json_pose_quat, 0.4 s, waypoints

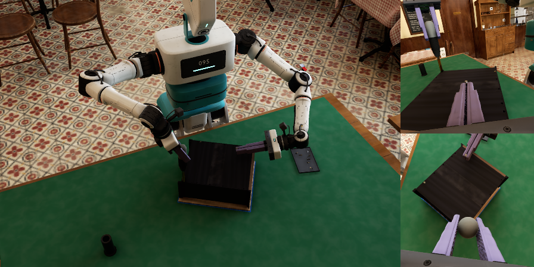R 485 -215 1035, -1 41 -91, 100 1 0, 33. L 454 35 926, -32 -92 -21, -94 33 0, 2. Base. Camera 1446 -502 2160, -66 24 -71, 36 93 -2
{"right": {"position": [0.485, -0.215, 1.035], "rotation": [0.149, -0.687, -0.695, -0.147], "gripper": 0.033}, "left": {"position": [0.454, 0.035, 0.926], "rotation": [0.513, 0.449, -0.634, 0.366], "gripper": 0.002}, "base": [0.000, 0.000, 0.000]}

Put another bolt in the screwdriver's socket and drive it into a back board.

{"right": {"position": [0.486, -0.215, 1.038], "rotation": [0.148, -0.687, -0.696, -0.149], "gripper": 0.001}, "left": {"position": [0.455, 0.035, 0.925], "gripper": 0.000}, "base": [0.000, 0.000, -0.001]}
